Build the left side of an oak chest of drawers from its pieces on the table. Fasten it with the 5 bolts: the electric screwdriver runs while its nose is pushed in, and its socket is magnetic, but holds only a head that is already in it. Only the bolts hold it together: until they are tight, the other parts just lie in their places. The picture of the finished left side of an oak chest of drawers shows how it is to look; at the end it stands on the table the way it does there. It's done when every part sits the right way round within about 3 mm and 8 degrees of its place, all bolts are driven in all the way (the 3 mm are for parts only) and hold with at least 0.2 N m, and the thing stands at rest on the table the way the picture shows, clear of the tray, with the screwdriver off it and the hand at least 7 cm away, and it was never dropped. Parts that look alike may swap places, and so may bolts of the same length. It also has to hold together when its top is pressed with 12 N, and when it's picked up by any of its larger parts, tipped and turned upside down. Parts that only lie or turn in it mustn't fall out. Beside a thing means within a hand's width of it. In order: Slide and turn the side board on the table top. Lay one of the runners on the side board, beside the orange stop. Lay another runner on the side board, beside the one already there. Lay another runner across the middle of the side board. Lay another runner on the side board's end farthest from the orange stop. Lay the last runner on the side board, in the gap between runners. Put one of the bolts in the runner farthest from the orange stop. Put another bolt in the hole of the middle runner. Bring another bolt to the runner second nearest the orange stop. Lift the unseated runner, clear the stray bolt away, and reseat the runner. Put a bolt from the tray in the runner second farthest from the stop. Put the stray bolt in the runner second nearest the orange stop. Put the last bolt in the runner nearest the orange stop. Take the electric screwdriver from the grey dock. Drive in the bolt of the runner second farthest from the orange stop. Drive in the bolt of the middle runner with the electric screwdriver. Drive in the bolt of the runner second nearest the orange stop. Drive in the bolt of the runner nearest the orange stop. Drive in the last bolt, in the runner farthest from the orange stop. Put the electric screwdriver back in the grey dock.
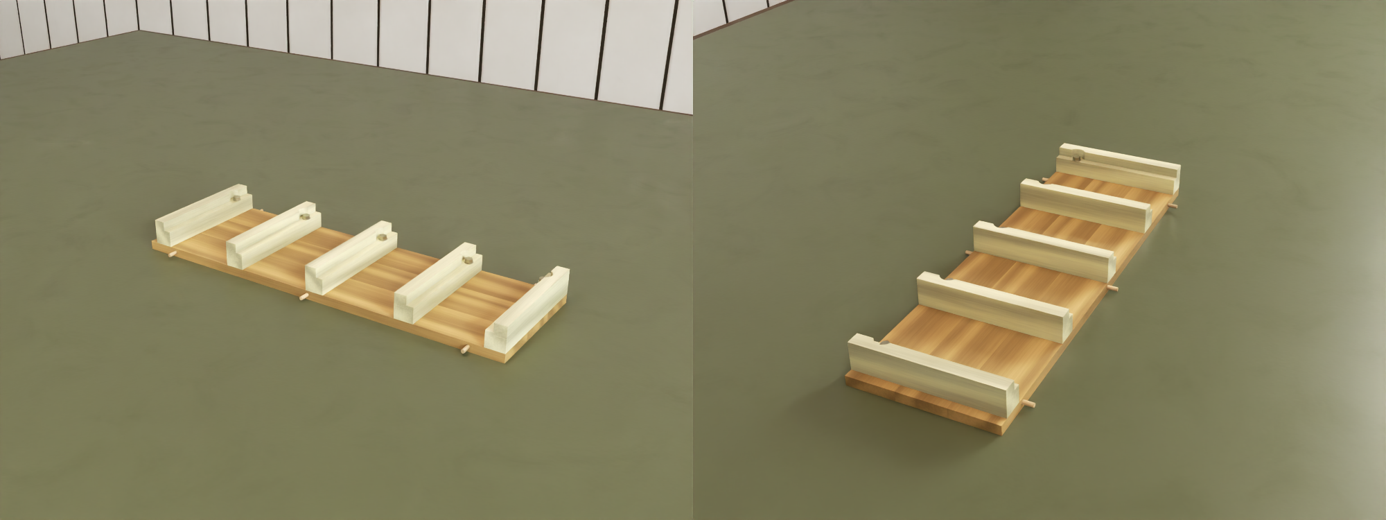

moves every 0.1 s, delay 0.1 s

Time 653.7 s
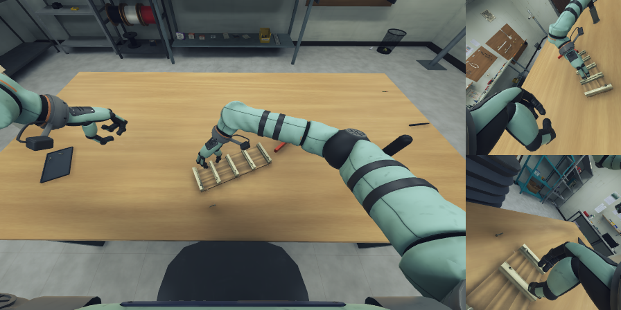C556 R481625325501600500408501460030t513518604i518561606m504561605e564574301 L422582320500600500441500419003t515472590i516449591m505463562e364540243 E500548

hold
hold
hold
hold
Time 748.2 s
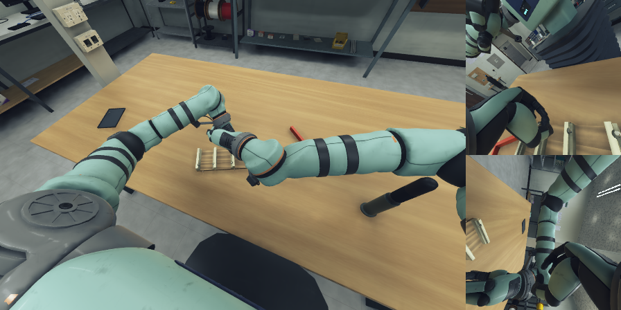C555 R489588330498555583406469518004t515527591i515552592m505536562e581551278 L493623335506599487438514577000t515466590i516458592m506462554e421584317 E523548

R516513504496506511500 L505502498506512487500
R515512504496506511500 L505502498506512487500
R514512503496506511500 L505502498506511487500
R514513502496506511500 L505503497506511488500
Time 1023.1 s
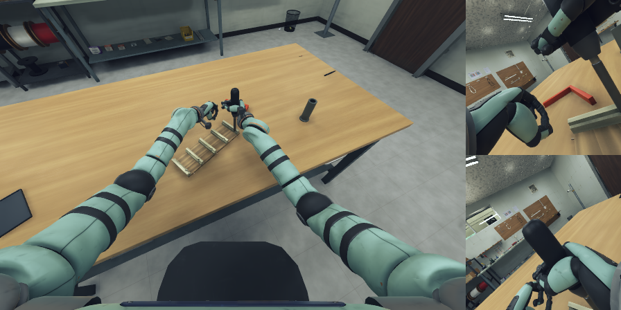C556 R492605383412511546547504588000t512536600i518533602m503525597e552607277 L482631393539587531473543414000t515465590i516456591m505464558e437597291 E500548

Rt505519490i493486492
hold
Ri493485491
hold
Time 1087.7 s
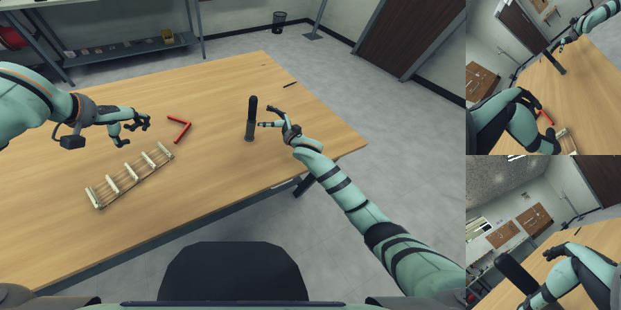C556 R531605363412509546547503588081t513489603i520589604m506589605e592609258 L437581320500600500441500419025t514487590i513435592m505464562e368560258 E500548

R500498499
hold
hold
hold
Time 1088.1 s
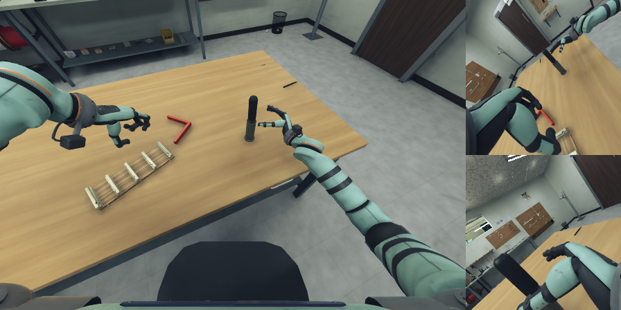C556 R531605363412509546546503589081t513489603i520589604m506589605e593609258 L437581320500600500441500419025t514487590i513435592m505464562e368560258 E500548

hold
hold
hold
hold
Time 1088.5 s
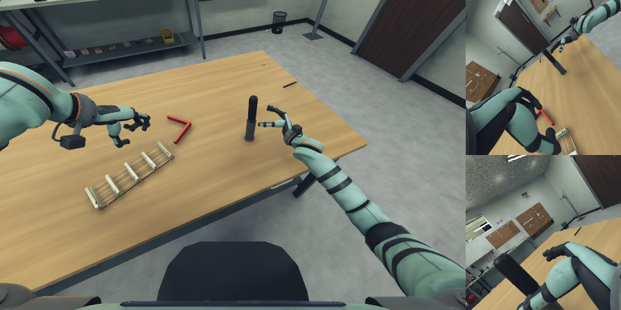C556 R531605363412509546546503589081t513489603i520589604m506589605e593609258 L437581320500600500441500419025t514487590i513435592m505464562e368560258 E500548

done
